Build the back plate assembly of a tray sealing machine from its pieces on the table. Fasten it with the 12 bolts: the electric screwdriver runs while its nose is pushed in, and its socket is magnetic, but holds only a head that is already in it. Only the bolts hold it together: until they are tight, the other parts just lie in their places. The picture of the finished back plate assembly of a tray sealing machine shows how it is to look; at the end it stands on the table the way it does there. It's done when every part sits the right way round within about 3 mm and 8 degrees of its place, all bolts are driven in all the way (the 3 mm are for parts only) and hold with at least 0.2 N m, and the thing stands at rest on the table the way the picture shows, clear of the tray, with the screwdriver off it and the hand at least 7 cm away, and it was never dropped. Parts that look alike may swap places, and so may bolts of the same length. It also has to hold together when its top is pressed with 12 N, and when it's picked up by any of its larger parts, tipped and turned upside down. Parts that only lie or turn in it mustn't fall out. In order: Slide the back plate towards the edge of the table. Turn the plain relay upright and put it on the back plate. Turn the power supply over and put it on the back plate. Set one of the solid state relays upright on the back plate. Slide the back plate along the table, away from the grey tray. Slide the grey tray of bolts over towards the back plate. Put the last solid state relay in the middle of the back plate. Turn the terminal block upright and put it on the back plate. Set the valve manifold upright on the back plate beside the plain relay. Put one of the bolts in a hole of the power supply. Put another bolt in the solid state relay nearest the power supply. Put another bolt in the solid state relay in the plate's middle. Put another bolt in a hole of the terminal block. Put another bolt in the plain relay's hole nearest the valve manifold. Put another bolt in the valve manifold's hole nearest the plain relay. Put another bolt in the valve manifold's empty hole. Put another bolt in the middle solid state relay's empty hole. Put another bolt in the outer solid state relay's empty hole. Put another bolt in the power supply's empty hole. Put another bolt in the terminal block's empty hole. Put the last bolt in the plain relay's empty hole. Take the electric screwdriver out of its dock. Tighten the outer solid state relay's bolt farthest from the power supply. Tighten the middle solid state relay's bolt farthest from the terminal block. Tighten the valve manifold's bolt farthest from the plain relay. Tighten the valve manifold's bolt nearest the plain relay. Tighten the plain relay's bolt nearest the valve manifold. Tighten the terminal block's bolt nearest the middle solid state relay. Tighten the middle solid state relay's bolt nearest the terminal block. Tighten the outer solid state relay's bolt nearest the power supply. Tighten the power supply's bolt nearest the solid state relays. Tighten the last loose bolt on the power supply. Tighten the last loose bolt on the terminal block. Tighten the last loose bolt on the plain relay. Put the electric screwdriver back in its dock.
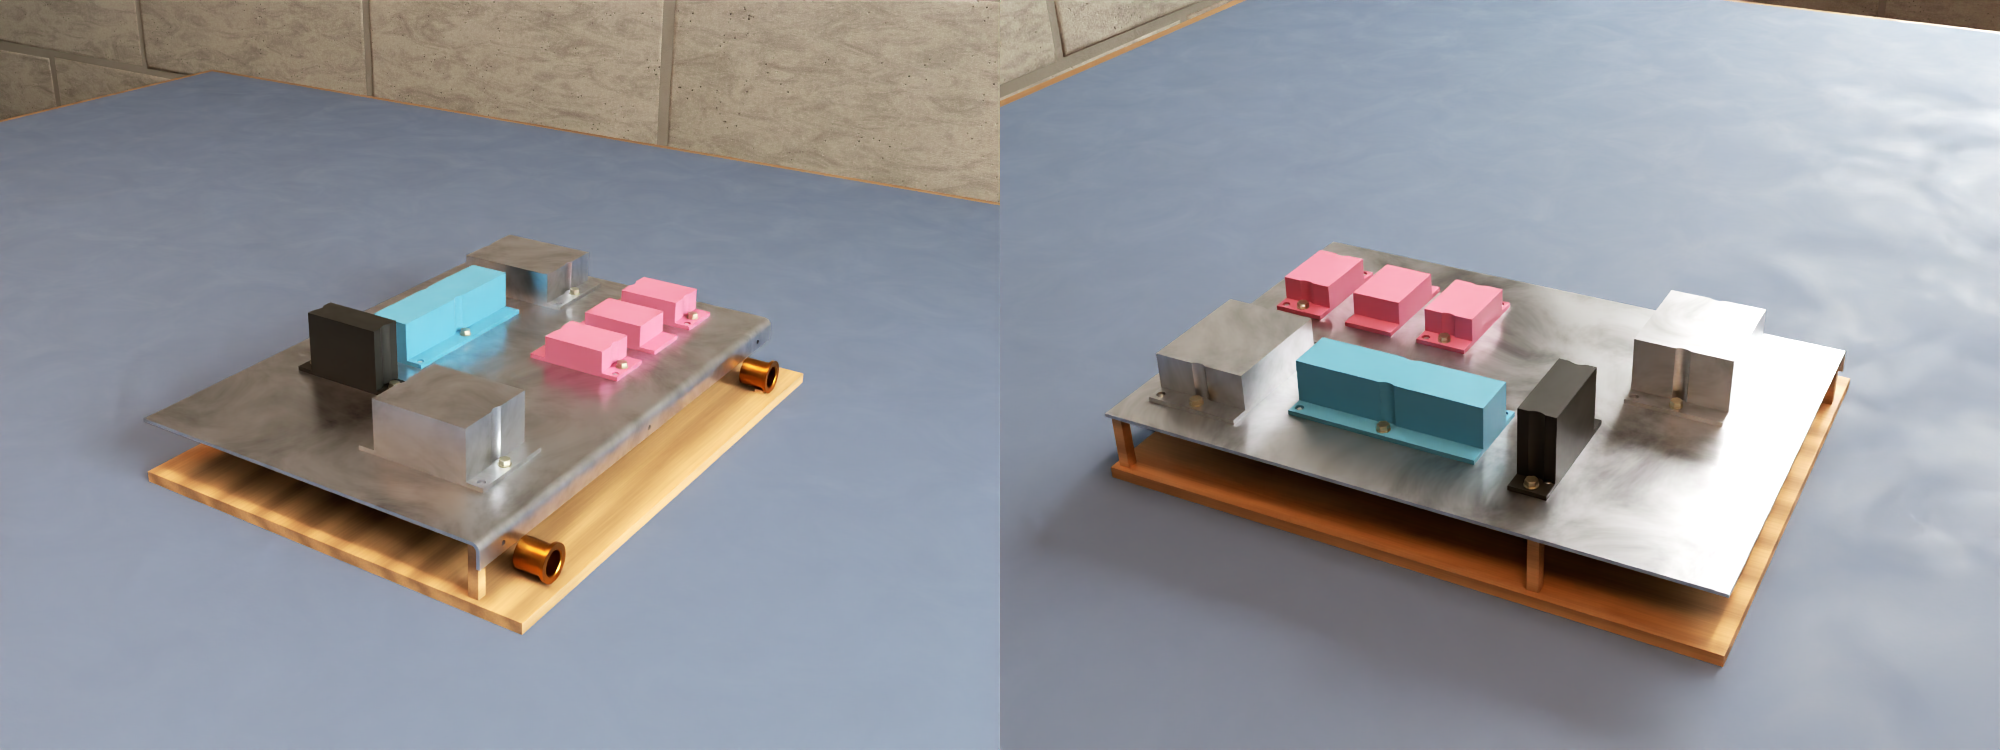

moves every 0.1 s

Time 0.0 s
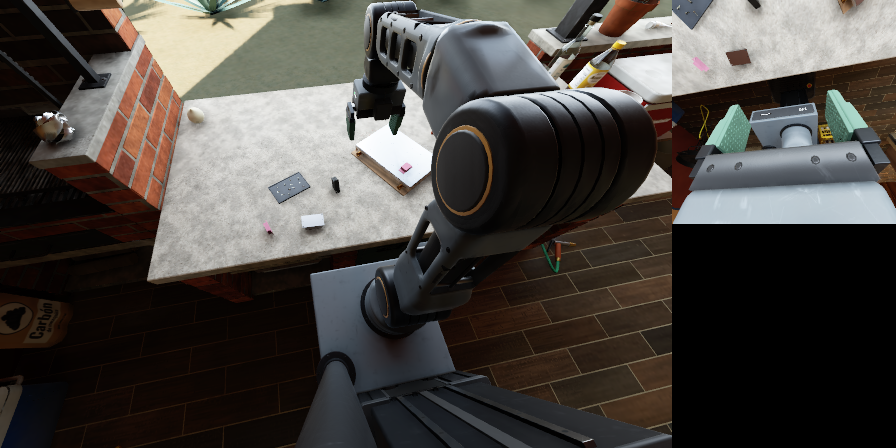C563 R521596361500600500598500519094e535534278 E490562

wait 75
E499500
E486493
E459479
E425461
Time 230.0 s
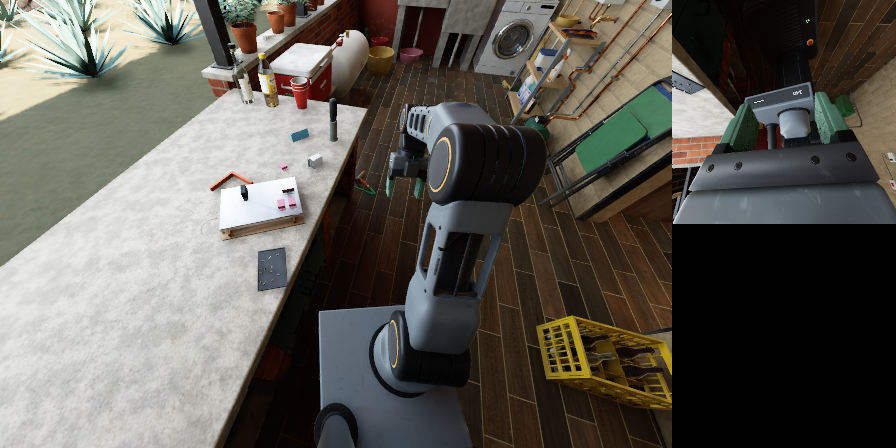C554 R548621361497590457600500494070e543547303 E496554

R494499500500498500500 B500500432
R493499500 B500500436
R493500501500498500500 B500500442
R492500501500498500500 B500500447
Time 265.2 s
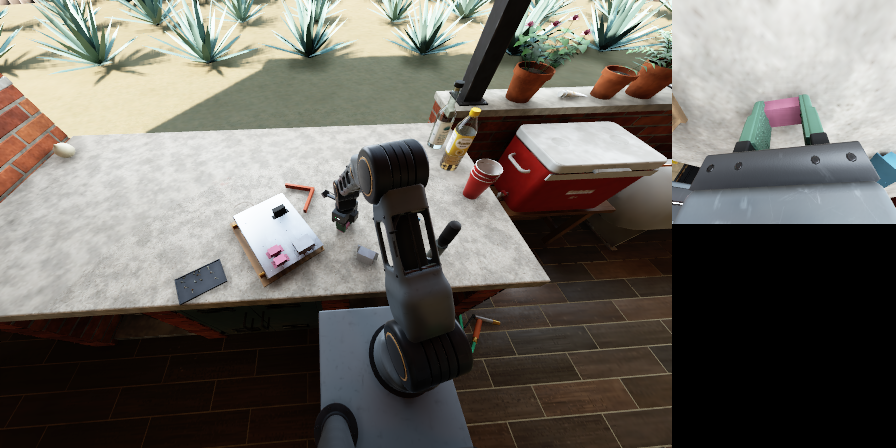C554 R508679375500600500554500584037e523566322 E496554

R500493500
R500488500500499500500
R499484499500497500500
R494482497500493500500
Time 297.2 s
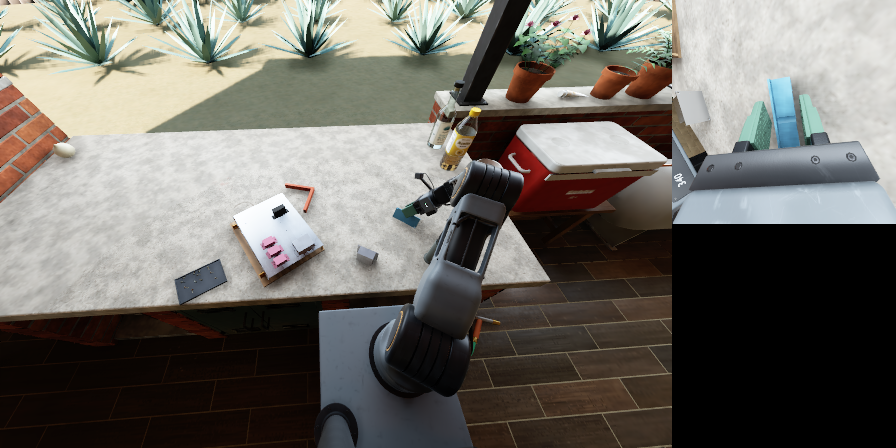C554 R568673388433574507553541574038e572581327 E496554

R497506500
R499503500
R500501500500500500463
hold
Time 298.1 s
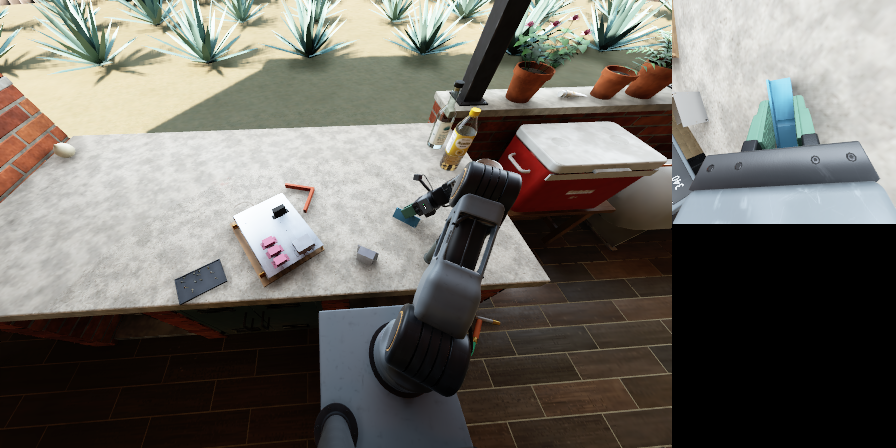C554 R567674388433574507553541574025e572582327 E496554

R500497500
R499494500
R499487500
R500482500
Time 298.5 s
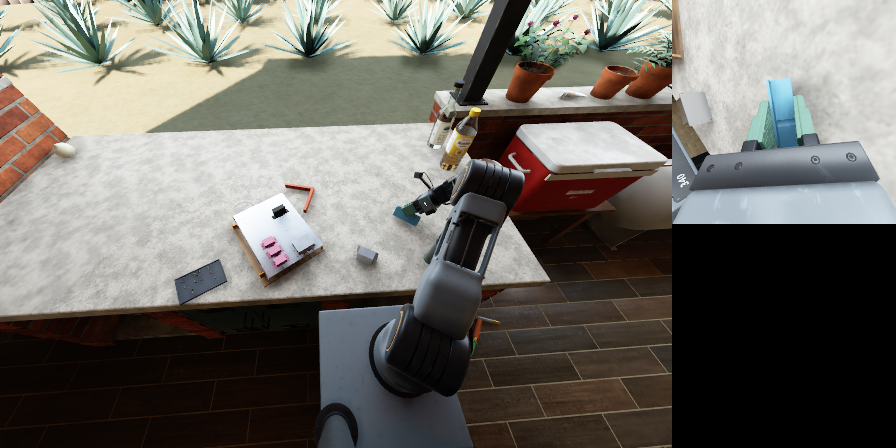C554 R567672388433574508553541574025e571580326 E496554

R498480499498501497500
R494482498495502494500
R488487498492503489500
R485493497488504484500
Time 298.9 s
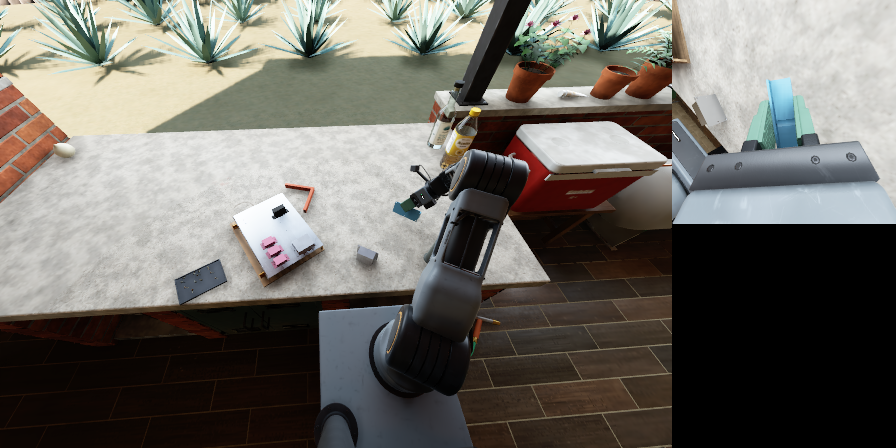C554 R563664387443582503561540568025e567572324 E496554

R482497496485504480500
R480500496484504478500
R479502495483504478500
R480502495483503477500
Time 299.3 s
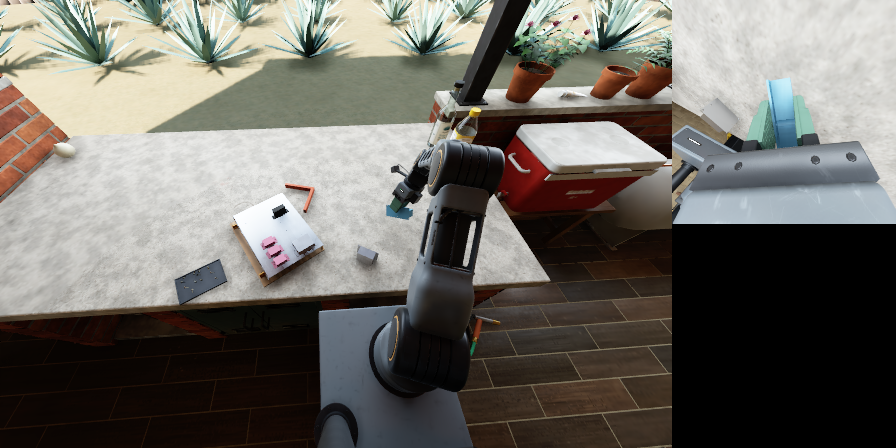C554 R555664385472595483577532555025e555568325 E496554

R481503495482502477500
R481504494482501478500
R481505493482500478500
R481505493482499478500
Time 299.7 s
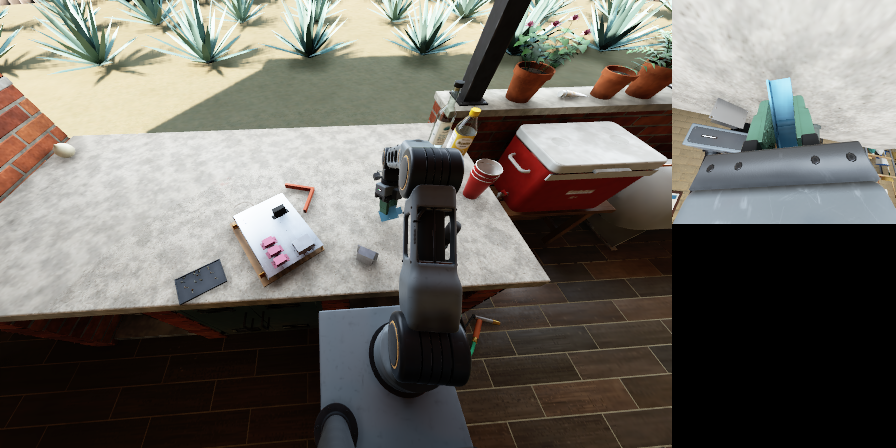C554 R547666382505591458586517548025e544574330 E496554

R481506493481498478500
R482507492481498479500
R483507492481498481500
R484507492483497484500
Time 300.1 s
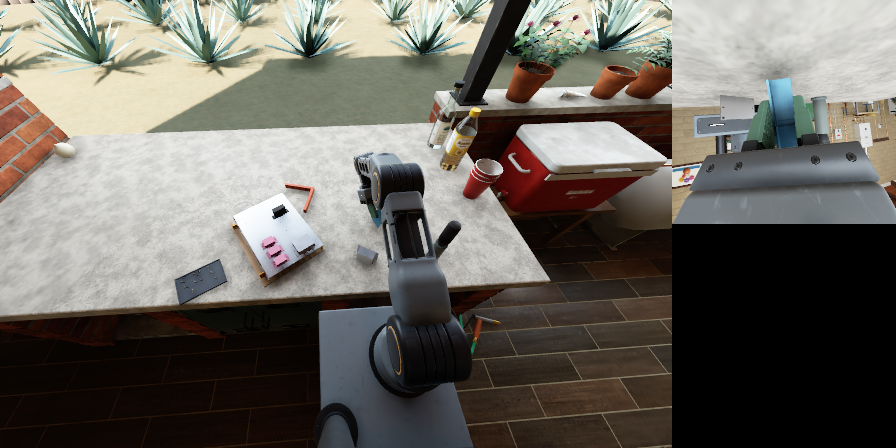C554 R539669379532570436588504548025e533589337 E496554

R487508494487497488500
R492508496491498492500
R496507498495499496500
R499505499
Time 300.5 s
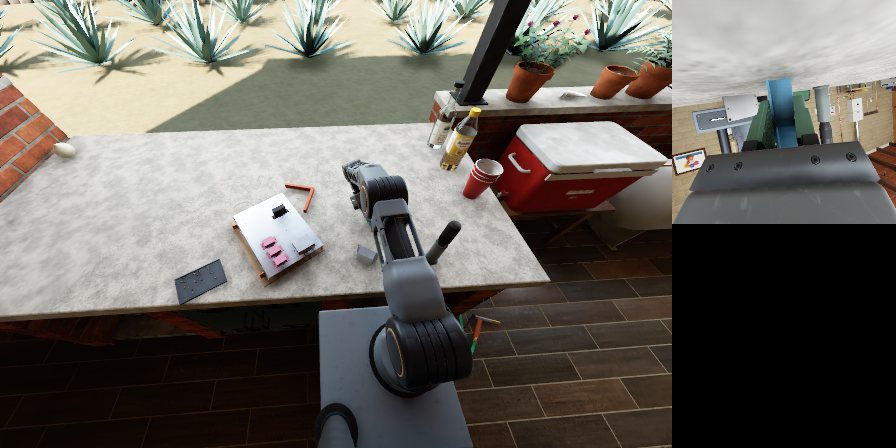C554 R536672377541559430586500550025e528600339 E496554

hold
R500502500
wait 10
R500502500500500500515
R500502500500500500513
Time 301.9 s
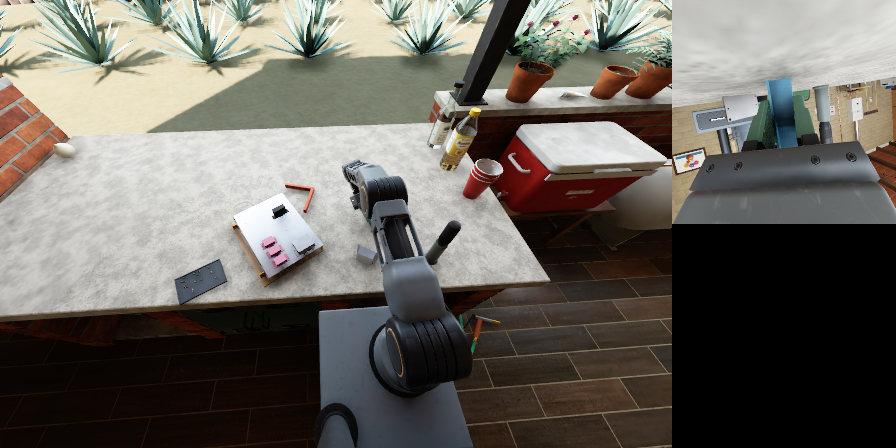C554 R536672377541558430586500550025e527601340 E496554

hold
hold
hold
hold
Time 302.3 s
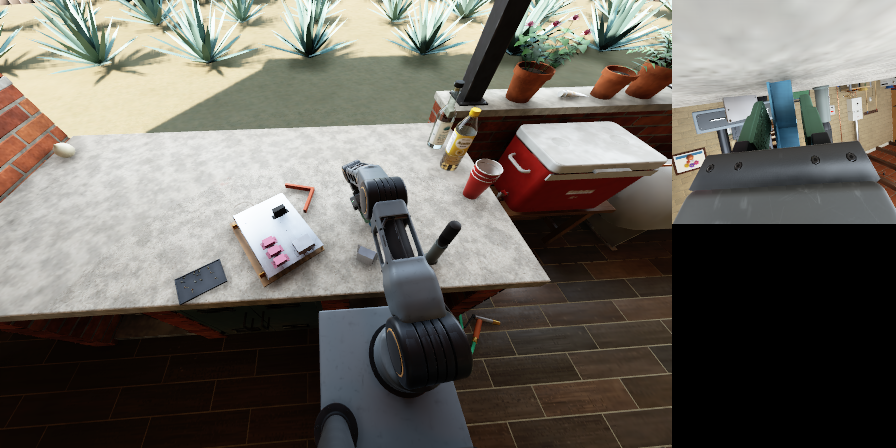C554 R536672377541558430586500550038e527601340 E496554

hold
R500499500500502500500
R500498500500505500520
R500497500500510500500
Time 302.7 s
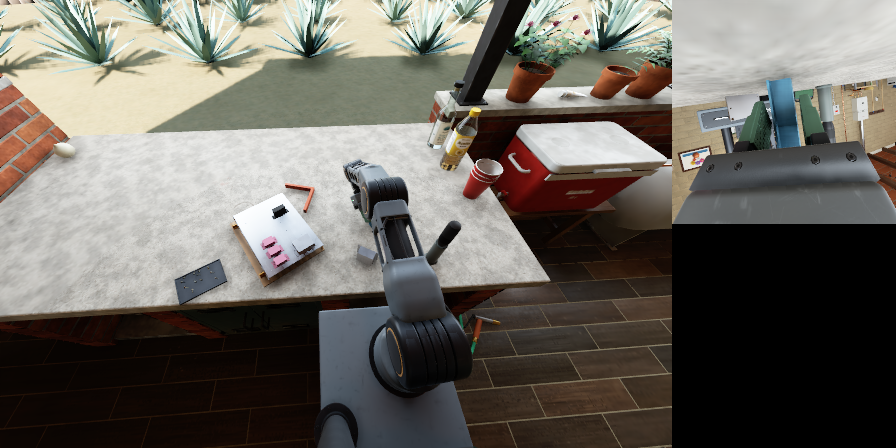C554 R536671377537558428589500546038e528601340 E496554

R501497500500516500500
R502498500500522500500
R501499500500526501500
R501500499500527501500
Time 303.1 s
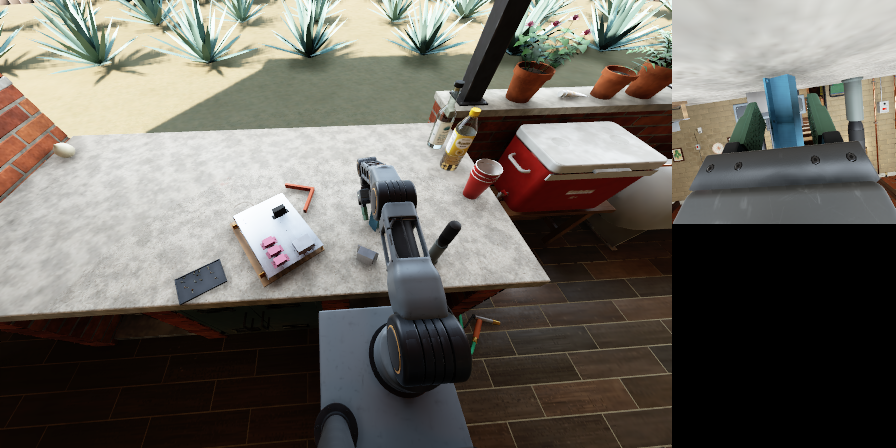C554 R536671377511558420599501513057e534605341 E496554

R501500499500527500500
R501500499500528500500
R502499499500528500500
R502499499500528500500
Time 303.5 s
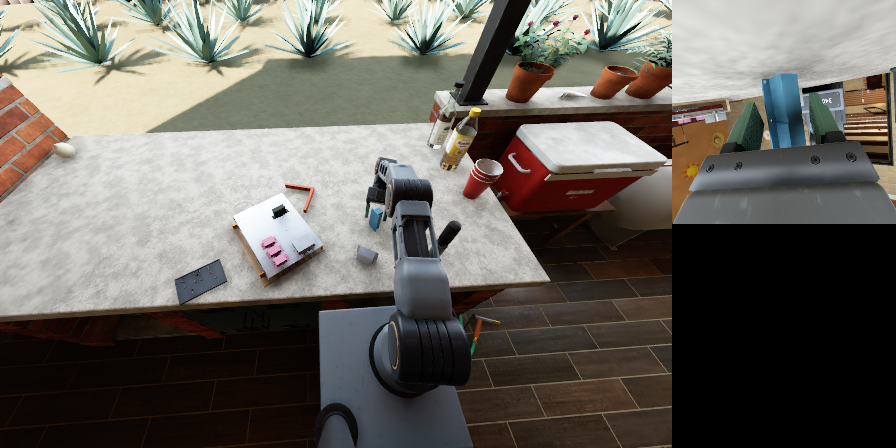C554 R537671377477558422596500472058e543603341 E496554

R501500499500528500500
R501500499500527500500
R502499499500527500500
R501499499500527500500
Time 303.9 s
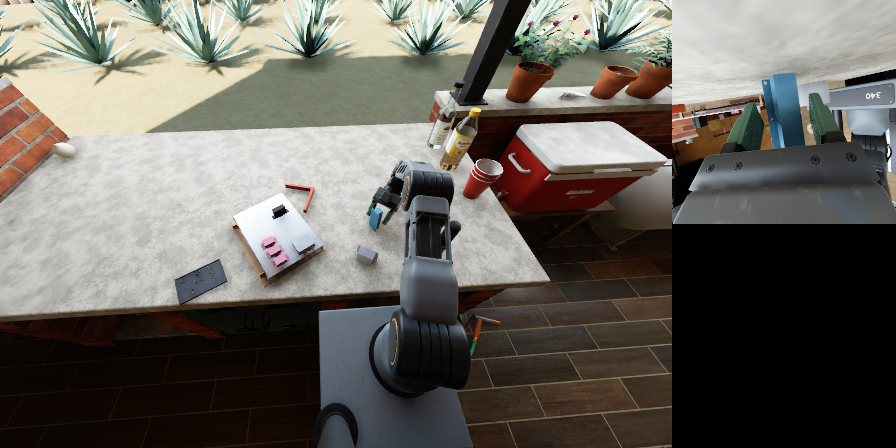C554 R537670376448558438576500435058e551595339 E496554

R501500499501526500500
R501502499501523500500
R501502500500518500500
R501502500500511500500
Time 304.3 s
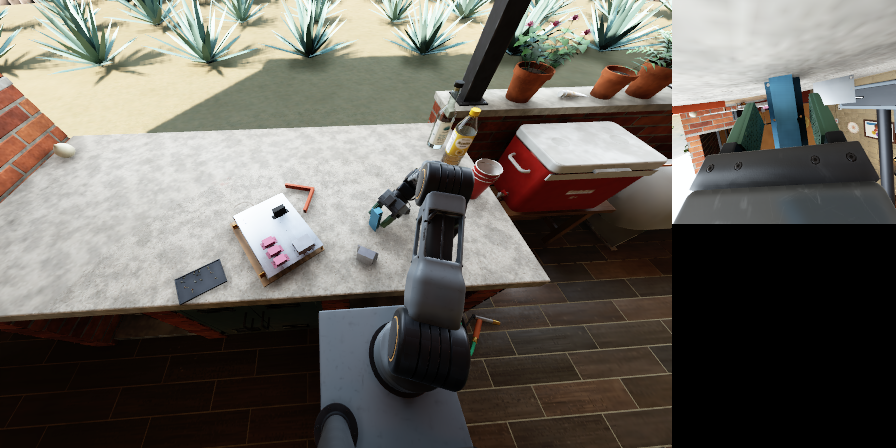C554 R537671376431559457553500415058e557587335 E496554

R500502500500505500500
hold
hold
hold
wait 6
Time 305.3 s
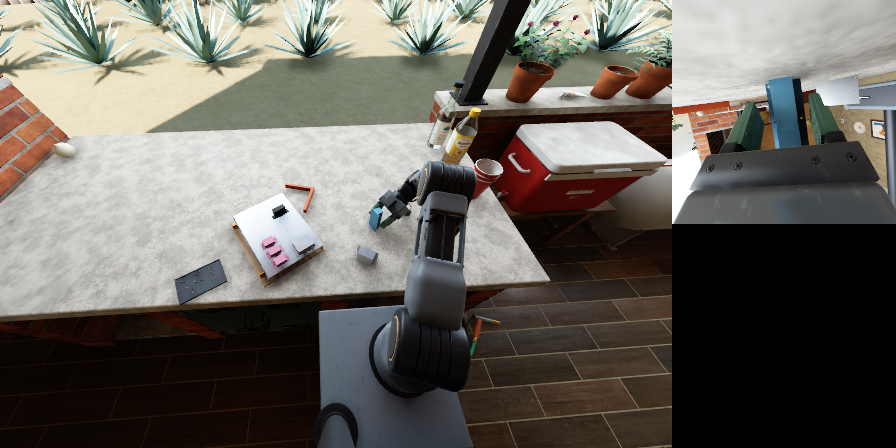C554 R537672376430559459551500414058e557587335 E496554

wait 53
R501500500500501500500
hold
R501500499
R500500499500501500500
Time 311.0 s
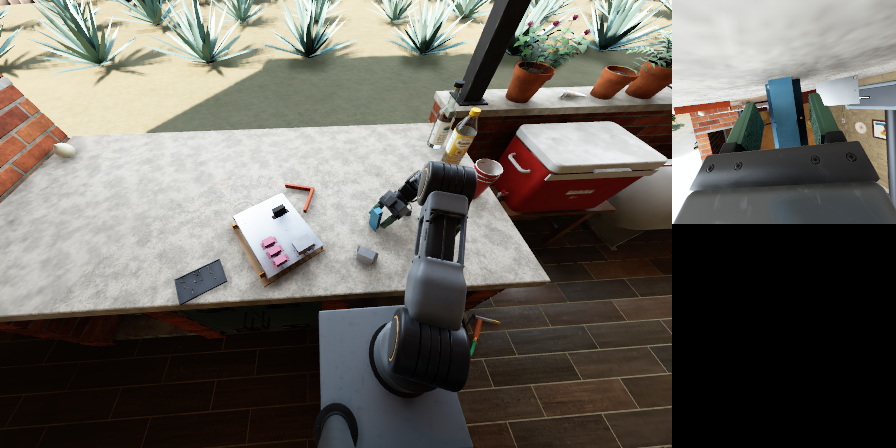C554 R538672376430559459550500413058e558586334 E496554

R501500499
hold
R500500500500500500460
R500500500500500500460
R500500500500500500460
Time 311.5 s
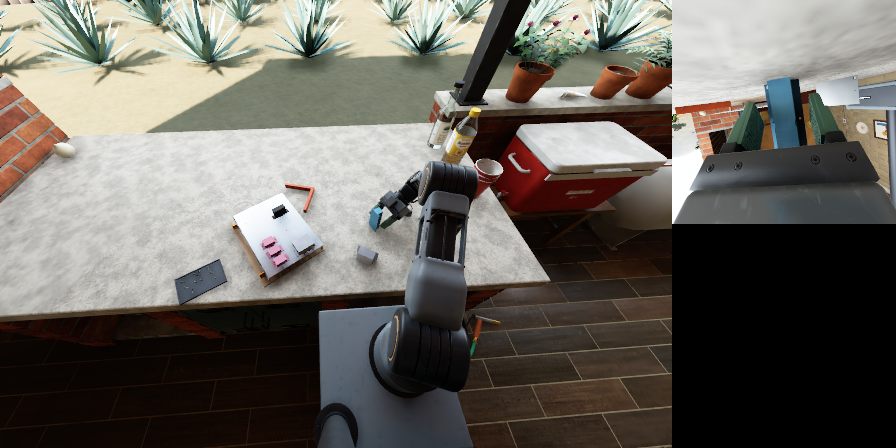C554 R538672376430559460549500413058e558586334 E496554

hold
R500500500500500500460
R500500500500500500460
R500500500500500500462
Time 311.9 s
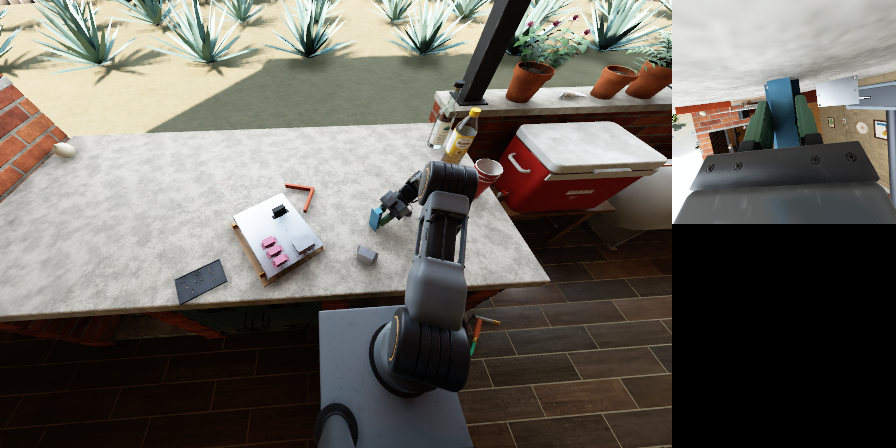C554 R538672376430559460549500413029e558586334 E496554

hold
hold
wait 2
R500498500501500499500
R500496500502501497500
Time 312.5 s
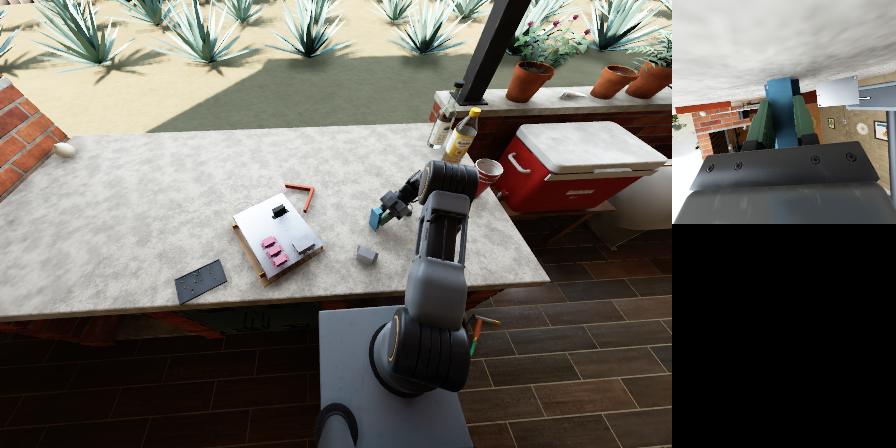C554 R538671376430560461549500413025e558586334 E496554

R501495501504502492500
R502494501507503487500
R502495501509504481500
R502496501511506477500
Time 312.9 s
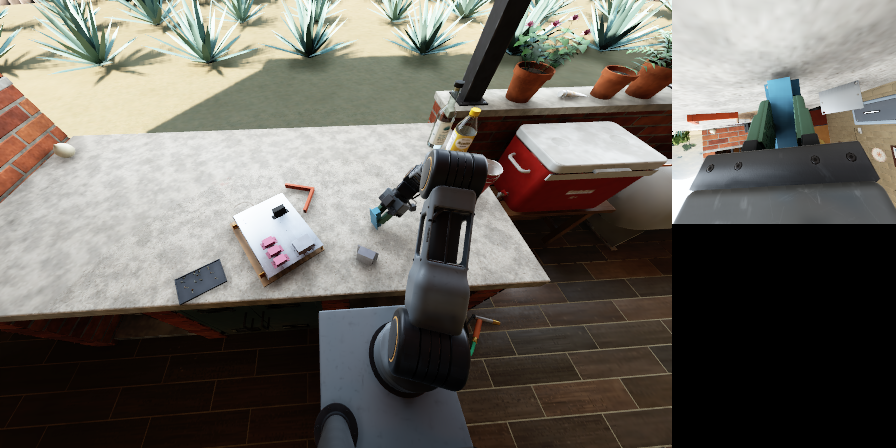C554 R538669376444578472544500410025e555575330 E496554

R503497501512506475500
R503497501511506475500
R502497501510506474500
R502497500510506474500
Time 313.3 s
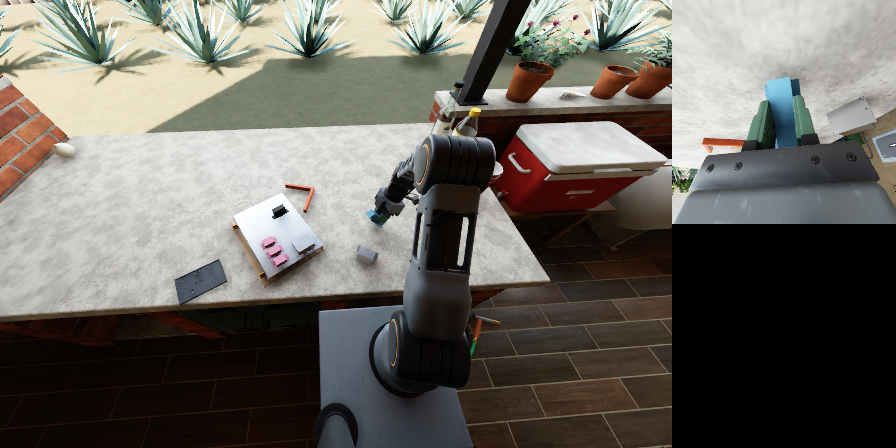C554 R539669376472595489536500407025e547562321 E496554

R502497499509506473500
R502497499508506473500
R501496500508506473500
R501496500507506473500
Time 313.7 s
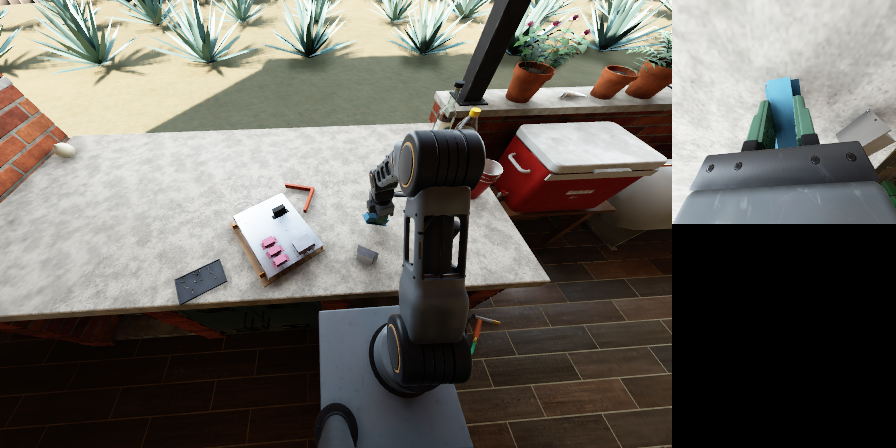C554 R540667376511599503528500404025e538557316 E496554

R501496500507506473500
R501498500506506473500
R501500500505505476500
R501503500504504481500
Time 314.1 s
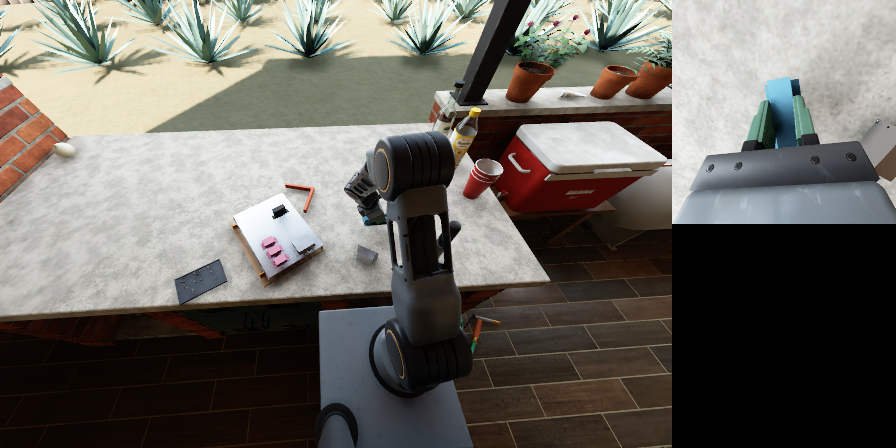C554 R541667376550586510519500402025e529559317 E496554

R500508500502503488500
R500512500501502494500
R501514499500501497500
R500515499500500499500
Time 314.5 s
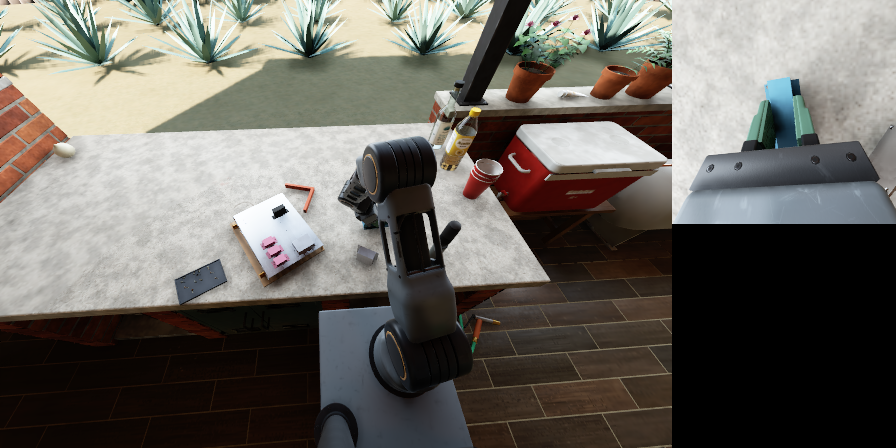C554 R541672376558581510517500401025e525564321 E496554

R500514500
R500512500
R500508500
R500505500
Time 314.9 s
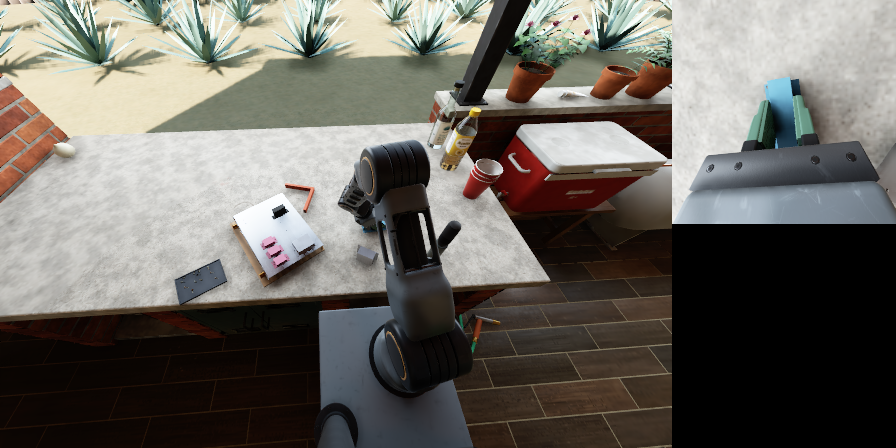C554 R541676376558581510517500401025e524567323 E496554

hold
hold
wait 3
R500502500499500500533
hold
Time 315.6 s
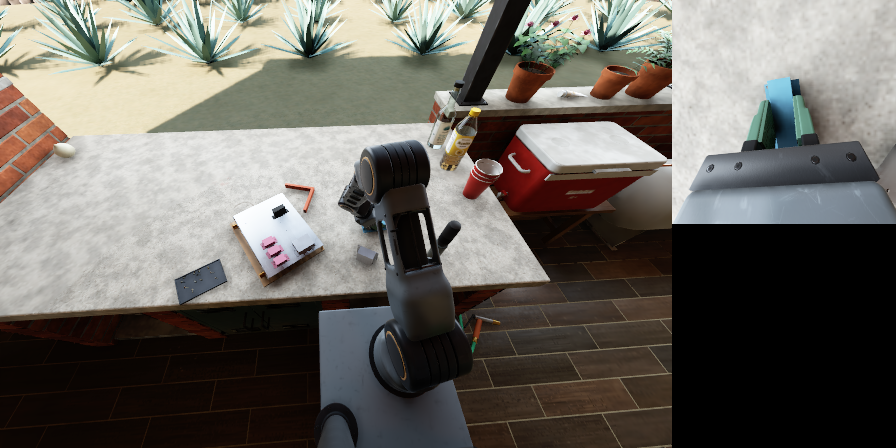C554 R541676376558581510517500401025e524567324 E496554

hold
hold
hold
hold
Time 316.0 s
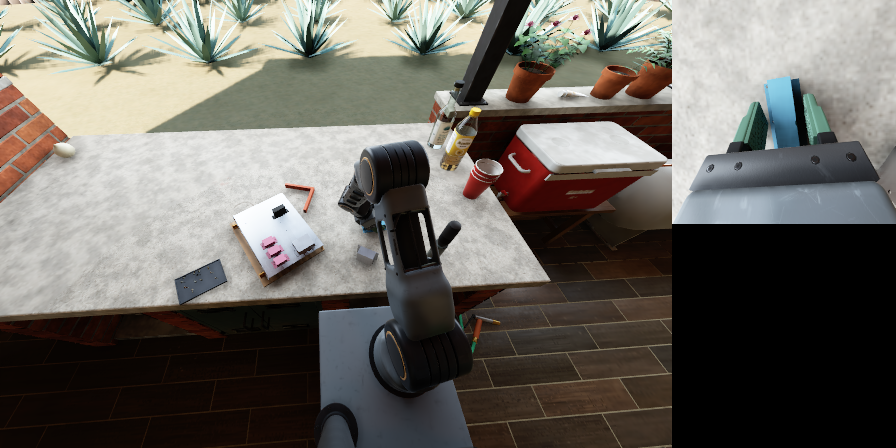C554 R541677376558581510517500401051e524567324 E496554

hold
hold
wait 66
R500497500500499500500
R500494500500497501500
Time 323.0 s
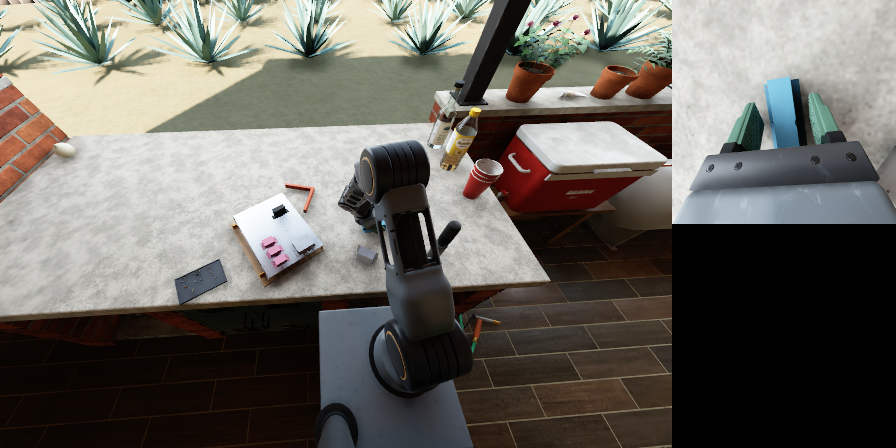C554 R541677376558581510517500402058e524567323 E496554

R499487500500493503500
R499481501499488506481
R498479501497482508500
R498481502496478510500
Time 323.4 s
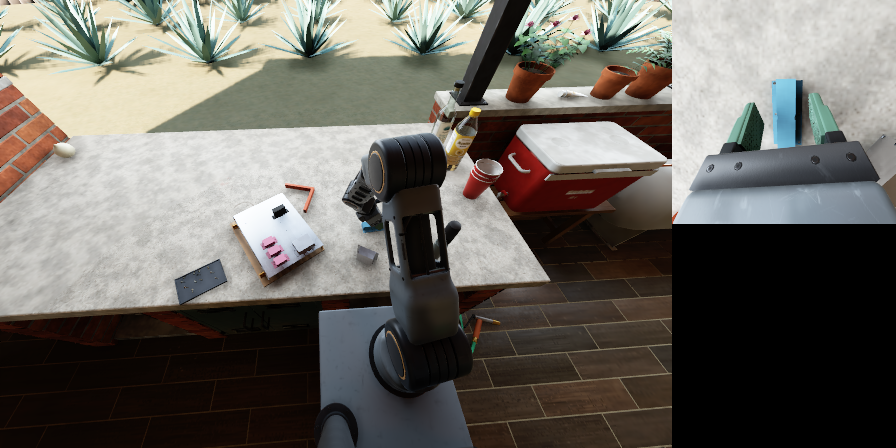C554 R540671376551585516531500405058e528559317 E496554

R497487502495476510500
R498494500494475510500
R497499500493474510500
R497501500492475509500
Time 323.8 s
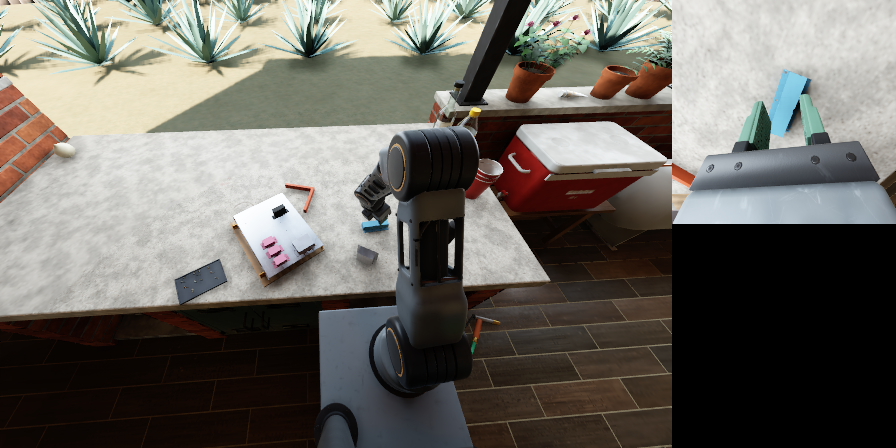C554 R539666376529593524563500422038e533553312 E496554

R498501500491475507500
R498500500491474506500
R498500500493474505500
R498500499494473504500
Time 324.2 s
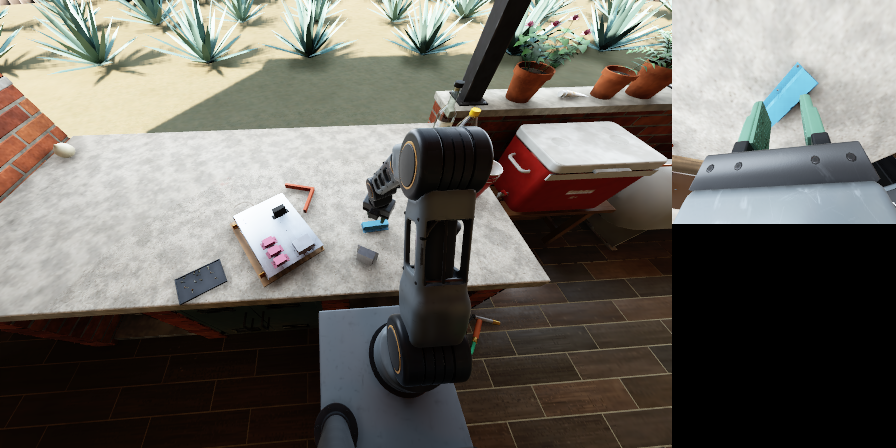C554 R538666376509598519590500456039e537553312 E496554

R498501499495472502500
R499501499496471501500
R499500500497471500500
R499499500498472500500
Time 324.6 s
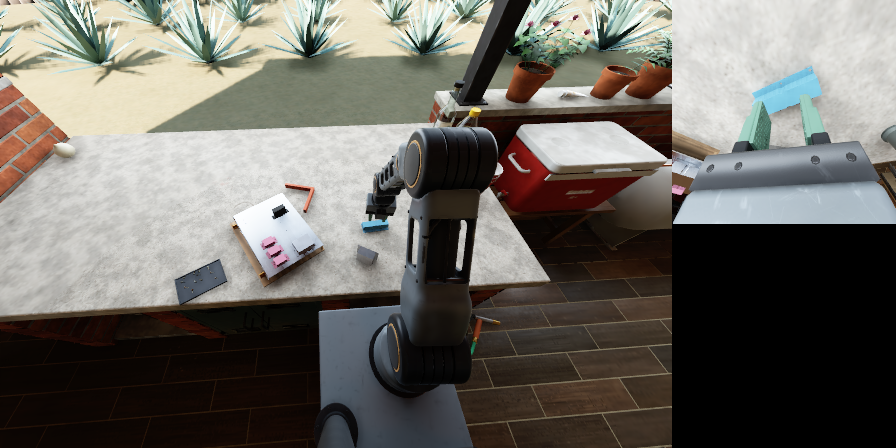C554 R537666376500599515600500497039e539554313 E496554

R500500499498472500500
R500500499498471499500
R500500499498471499500
R499500500498472499500
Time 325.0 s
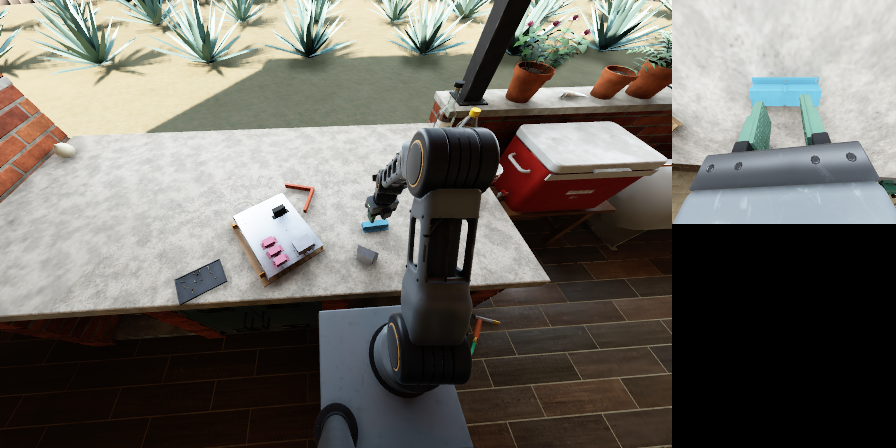C554 R537666376495599511592500539039e540554313 E496554

R500500500498472499500
R500500499498472498500
R500500499498472498500
R500500500498472498500
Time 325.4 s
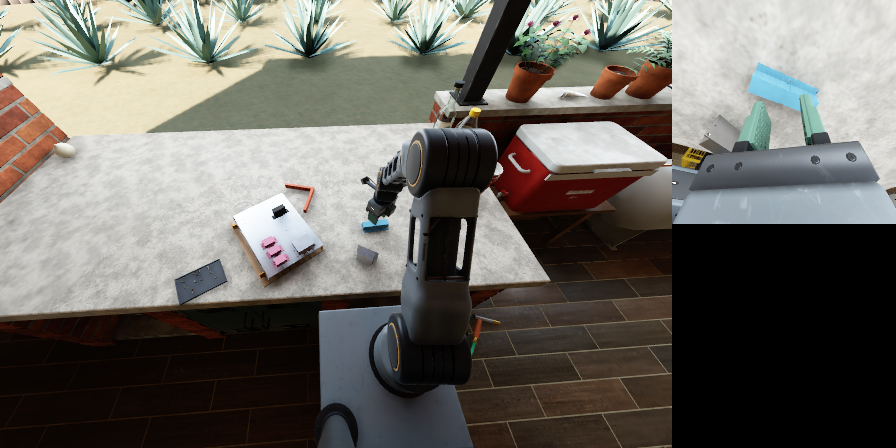C554 R537666375494600506572500569039e540555314 E496554

R500502499498472498500
R500505499499472498500
R500509500499472498500
R500513500499472498500
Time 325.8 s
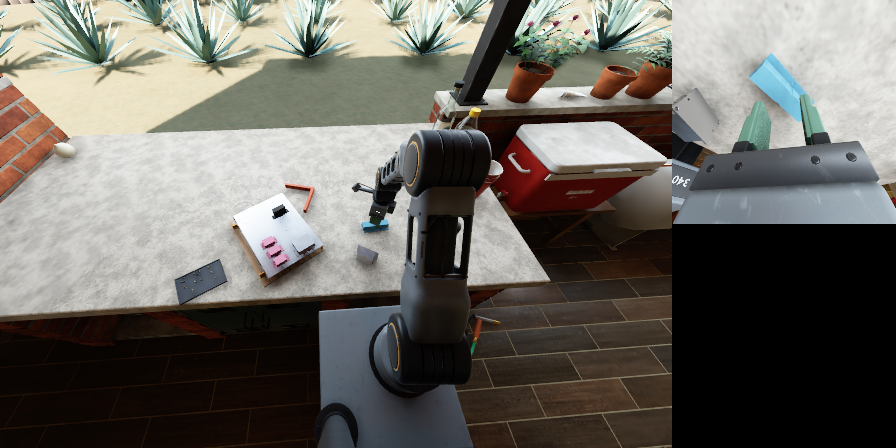C554 R537668375496600501531501595039e540557317 E496554

R500516500500472498500
R501518499500473498500
R501518500500478498500
R500516500500484498500
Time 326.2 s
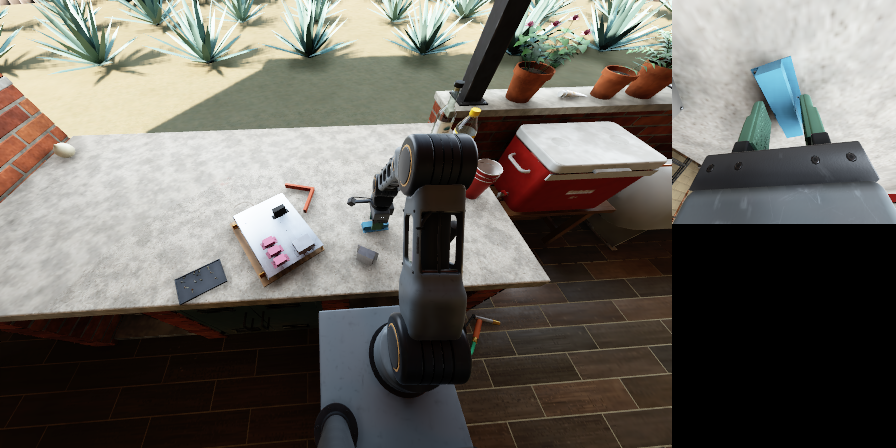C554 R537676375499600499493501600039e539561321 E496554

R500511500500490499500
R500506500
R500503500501499500500
R500501500501500500462
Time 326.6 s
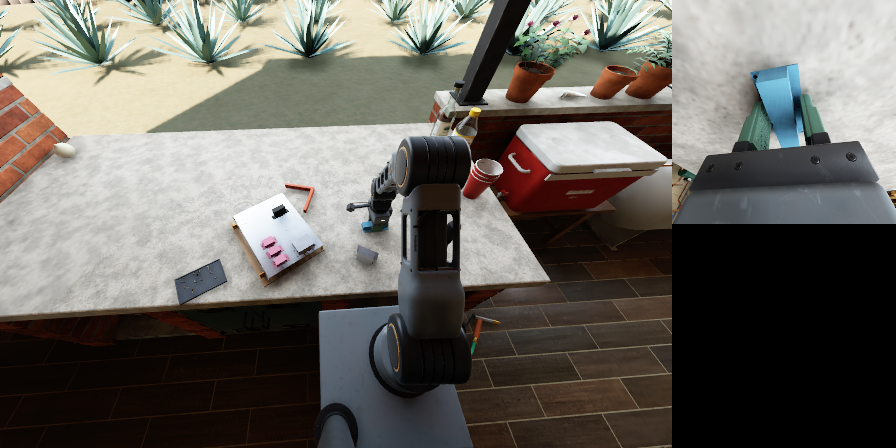C554 R537679375500600500484500599039e539563323 E496554

R500500500500500500500
hold
hold
hold
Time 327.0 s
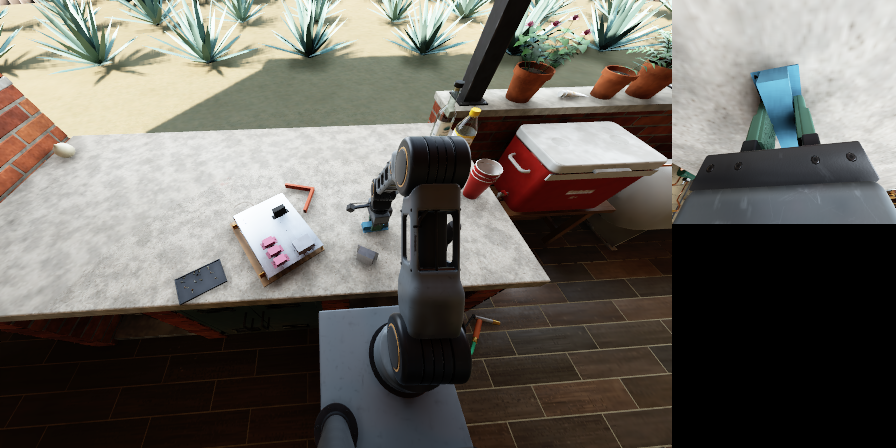C554 R537679375500600500483500599025e539563323 E496554

hold
hold
R500497500
R500494500
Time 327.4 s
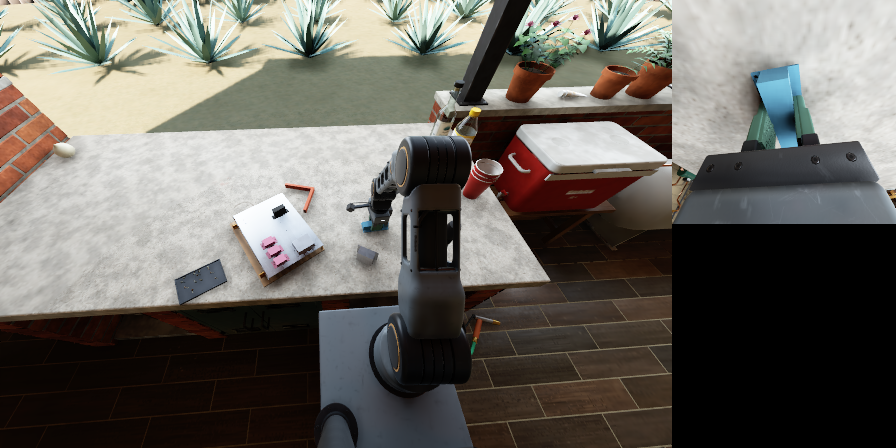C554 R537679375500600500484500599025e539563322 E496554

R498486499500502500500
R496477499500503500500
R492468500500505500500
R488462500500507500500
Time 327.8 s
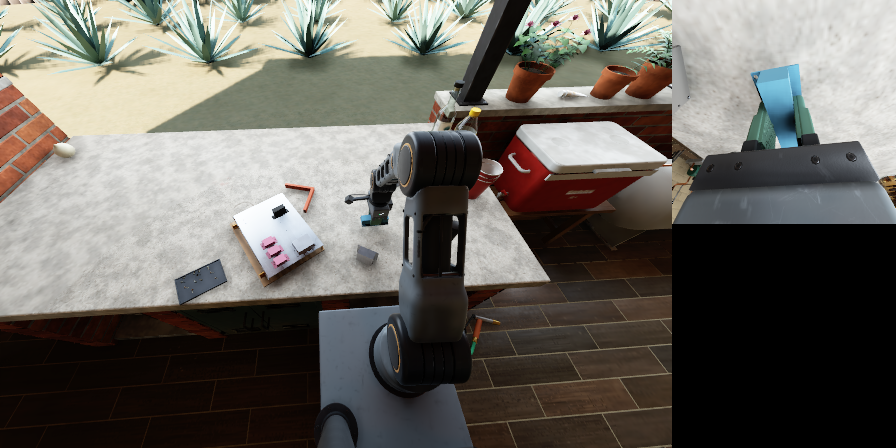C554 R535668375500600500490500599025e538558317 E496554

R483463499500508500500
R478469497499510500500
R471479497499512500500
R463488497500514500500
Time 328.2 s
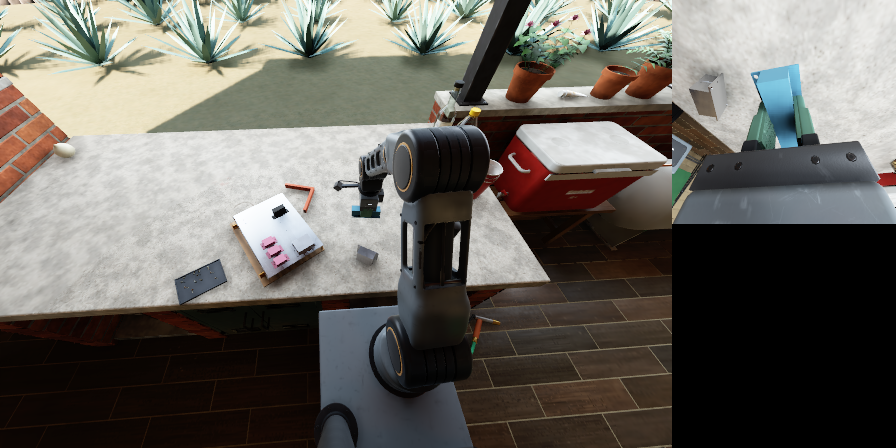C554 R524656374500600499506501600025e534552310 E496554

R458495496500515500500
R455499495500516500500
R454500495500516501500
R454499495500516501500
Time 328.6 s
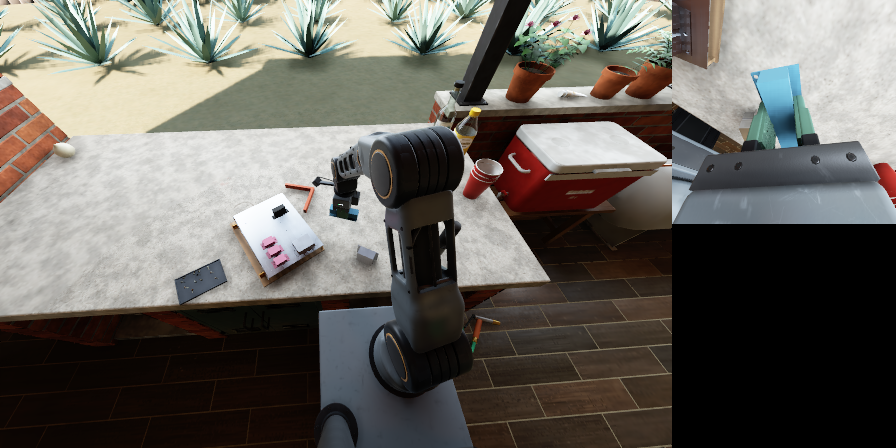C554 R504655371500600499530501595025e526552309 E496554

R454500495500516500500
R455501496500516500500
R455501496500516501500
R455500495500516501500
